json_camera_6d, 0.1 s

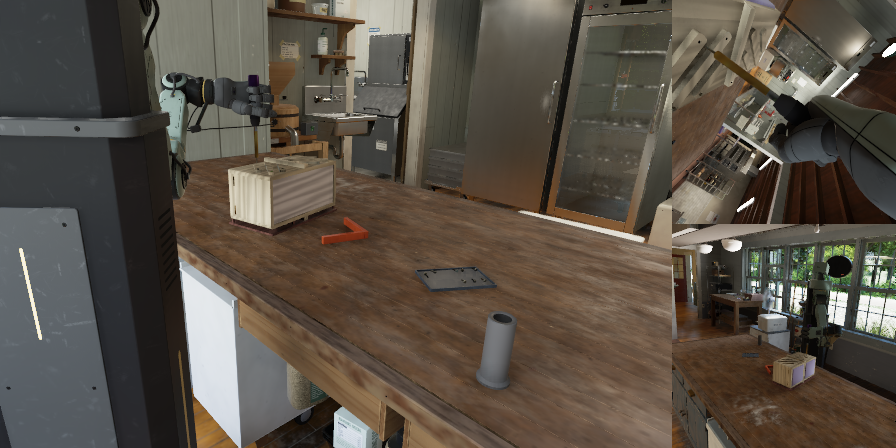R -165 -313 1174, 83 23 -51, 55 -22 81, 0, tips 44 76 123, 27 49 78, 7 48 78, -13 45 71. Base. Camera 425, 2 -95 -32
{"arm": {"position": [-0.165, -0.313, 1.174], "rotation": [-0.072, 0.949, 0.307, 0.549, -0.219, 0.807], "gripper": 0.000, "thumb": [0.044, 0.076, 0.123], "index": [0.027, 0.049, 0.078], "middle": [0.007, 0.048, 0.078], "ring": [-0.013, 0.045, 0.071]}, "base": [0.000, 0.000, 0.000]}

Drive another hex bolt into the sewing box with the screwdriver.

{"arm": {"position": [-0.165, -0.313, 1.174], "rotation": [-0.077, 0.947, 0.311, 0.549, -0.220, 0.806], "gripper": 0.000, "thumb": [0.043, 0.078, 0.122], "index": [0.027, 0.056, 0.070], "middle": [0.008, 0.055, 0.071], "ring": [-0.014, 0.052, 0.065]}, "base": [0.000, 0.000, 0.000]}
